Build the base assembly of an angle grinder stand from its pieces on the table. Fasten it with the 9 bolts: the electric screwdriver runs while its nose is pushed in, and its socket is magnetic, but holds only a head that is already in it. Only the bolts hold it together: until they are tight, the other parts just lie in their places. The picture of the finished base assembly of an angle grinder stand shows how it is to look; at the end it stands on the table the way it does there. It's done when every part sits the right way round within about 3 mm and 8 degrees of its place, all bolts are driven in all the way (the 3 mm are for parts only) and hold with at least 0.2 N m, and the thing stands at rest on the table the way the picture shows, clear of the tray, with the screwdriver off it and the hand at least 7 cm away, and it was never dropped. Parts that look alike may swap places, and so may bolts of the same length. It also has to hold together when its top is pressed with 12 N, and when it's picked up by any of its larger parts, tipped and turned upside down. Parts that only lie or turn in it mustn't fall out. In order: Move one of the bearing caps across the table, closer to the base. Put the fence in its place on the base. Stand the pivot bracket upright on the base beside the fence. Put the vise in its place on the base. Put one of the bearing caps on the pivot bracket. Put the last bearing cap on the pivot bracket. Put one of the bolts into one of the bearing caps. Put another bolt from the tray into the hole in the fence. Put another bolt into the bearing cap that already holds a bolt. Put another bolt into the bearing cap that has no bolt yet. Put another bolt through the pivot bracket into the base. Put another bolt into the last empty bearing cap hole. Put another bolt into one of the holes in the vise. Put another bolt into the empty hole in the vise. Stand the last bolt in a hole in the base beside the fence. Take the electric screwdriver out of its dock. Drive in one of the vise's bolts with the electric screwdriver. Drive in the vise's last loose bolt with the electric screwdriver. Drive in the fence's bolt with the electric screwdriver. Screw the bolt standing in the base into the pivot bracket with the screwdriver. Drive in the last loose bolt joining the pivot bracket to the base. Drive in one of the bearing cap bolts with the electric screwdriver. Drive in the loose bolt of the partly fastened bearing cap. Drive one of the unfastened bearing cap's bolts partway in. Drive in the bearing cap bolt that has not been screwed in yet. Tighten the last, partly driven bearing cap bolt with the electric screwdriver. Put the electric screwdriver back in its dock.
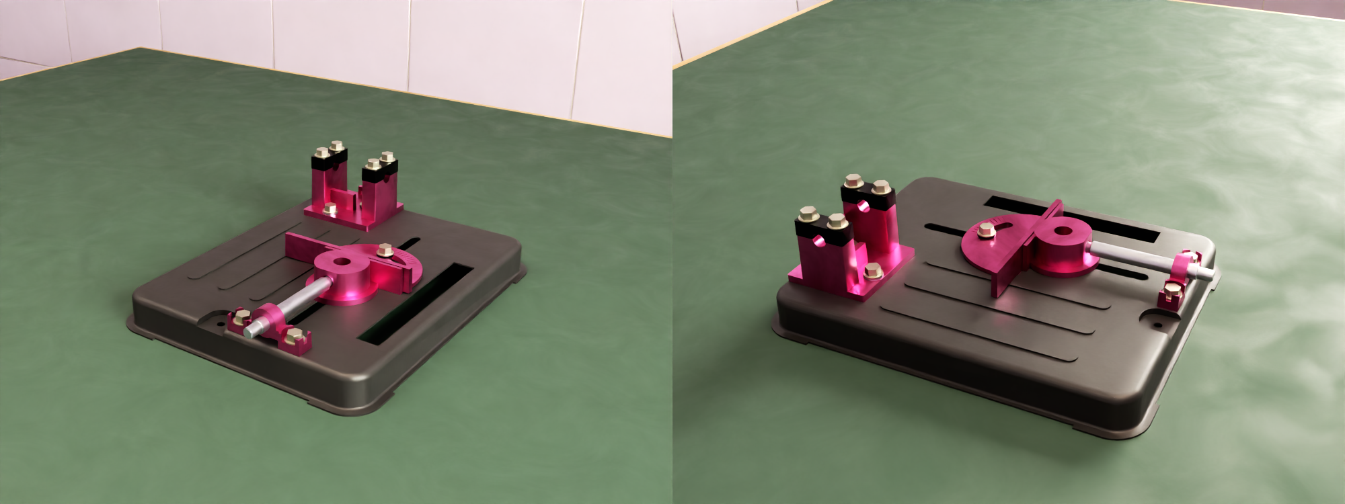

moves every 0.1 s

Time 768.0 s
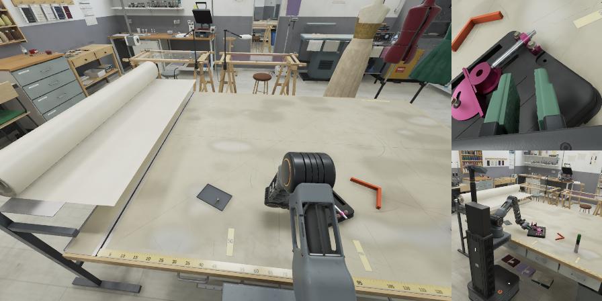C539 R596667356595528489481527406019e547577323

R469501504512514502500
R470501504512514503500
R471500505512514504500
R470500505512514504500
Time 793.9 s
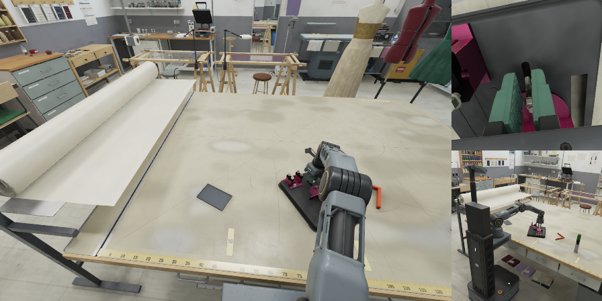C539 R607671399497600508593500536013e576592323

R498511504
R498510505
R498509504
R498507503
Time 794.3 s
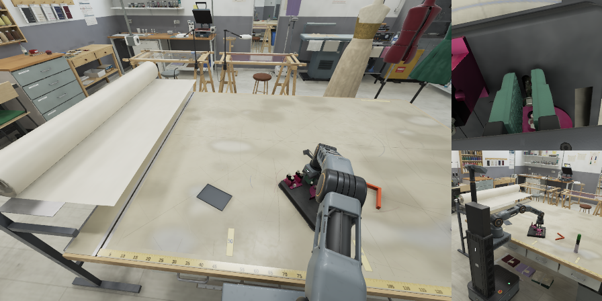C539 R607676401498600508594499535013e575596325

R499504502
hold
hold
hold
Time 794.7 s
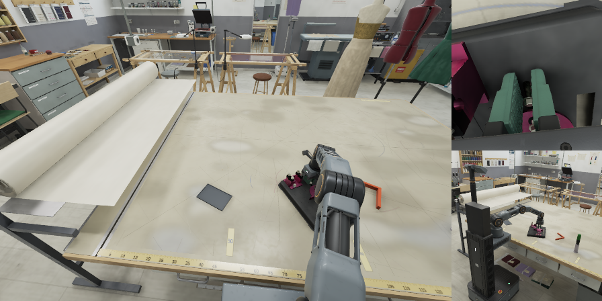C539 R606677401498600508594499535013e575597325

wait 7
R500500500499500500514
R500500500499500500510
hold
hold
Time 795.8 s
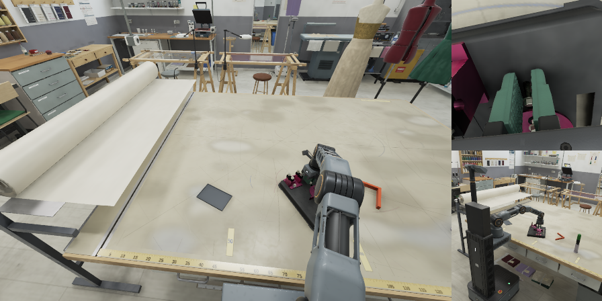C539 R606677401498600507594499535013e575597325

hold
hold
R500499500
R500492499
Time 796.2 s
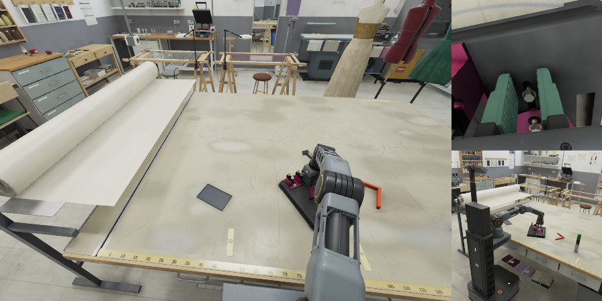C539 R606677401498600507594499535023e575597325

R500486499
R500488499
hold
hold
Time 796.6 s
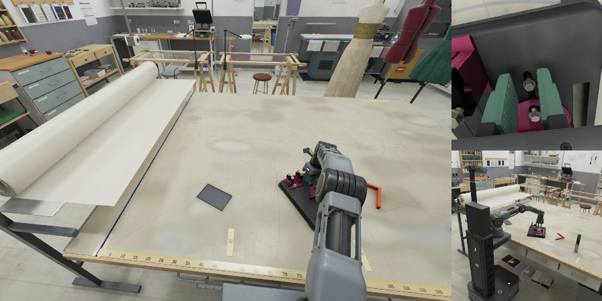C539 R606673401498600507594499535023e575595325

hold
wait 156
R500495500
R500485501
R499472501
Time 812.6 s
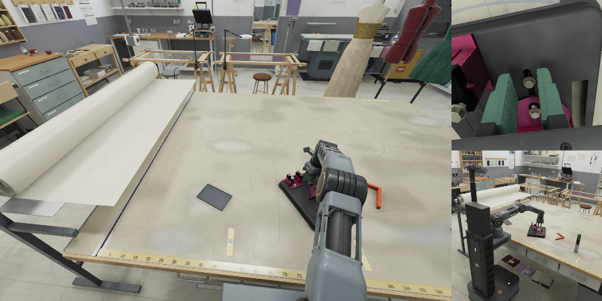C539 R606670401498600507594499535023e575593324

R497459499500499500500
R492452495500498500500
R483452489500497500500
R475456485500496500500
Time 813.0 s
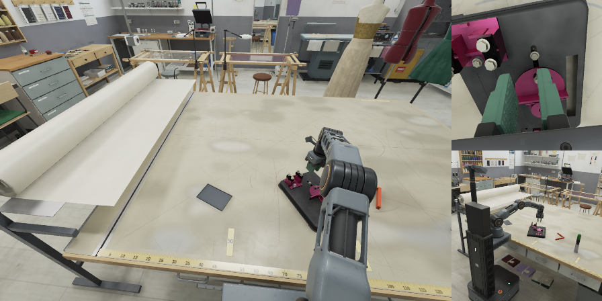C539 R603652399498600508593499538023e572581320

R470461481500495500500
R465465479500494500500
R461469476500493500500
R459475474499493500500
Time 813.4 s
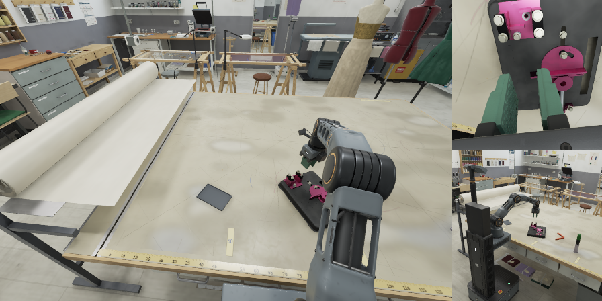C539 R589637391498600508589498545023e563563310

R457481472499492500500
R456489471499492501500
R455498471499492501500
R456508473499492500500
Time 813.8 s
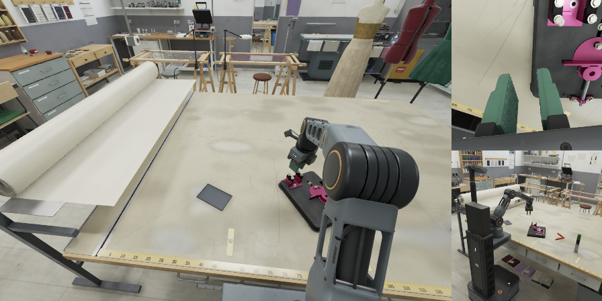C539 R571632379497600507584499555023e555552299

R457520475500493500500
R465531480500494501500
R479541487
R490544494500498500500
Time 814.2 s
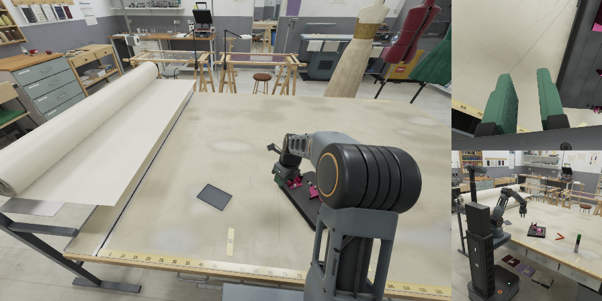C539 R556644371496600507579499561023e550549296

R496539498
R499528500
R500514500
hold
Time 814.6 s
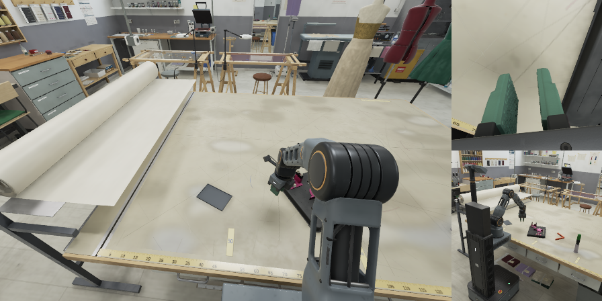C539 R555656370496600507578499562023e550553301

R500499500
hold
hold
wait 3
B499500498
